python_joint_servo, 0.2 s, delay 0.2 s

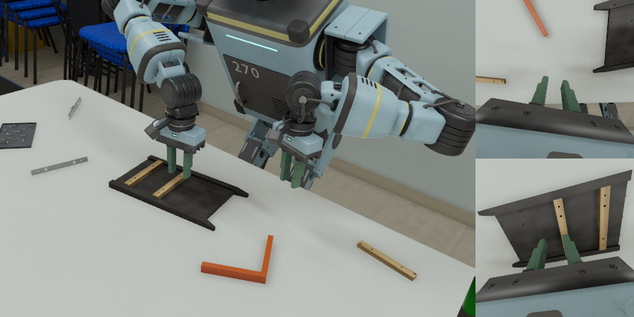R joints 137 0 -120 89 -71 61 -110, 475 37 824, 0 1 -100, 16 -99 0, 32. L joints 100 68 -66 131 87 -98 46, 392 297 882, 0 0 -100, -26 -97 0, 26. Torso joints 356. Base. Camera 1223 748 1461, -70 -51 -50, -62 78 8
right.servo_j([2.395, 0.008, -2.090, 1.558, -1.241, 1.073, -1.915])
right.gripper.move(0.032)
left.servo_j([1.747, 1.185, -1.153, 2.283, 1.522, -1.718, 0.806])
left.gripper.move(0.026)
torso.move(0.356)
base.move(0.000, 0.000, 0.000)

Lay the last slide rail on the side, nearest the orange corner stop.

right.servo_j([2.396, 0.012, -2.090, 1.562, -1.242, 1.071, -1.915])
left.servo_j([1.749, 1.180, -1.153, 2.283, 1.522, -1.720, 0.811])
base.move(0.000, 0.040, 0.001)
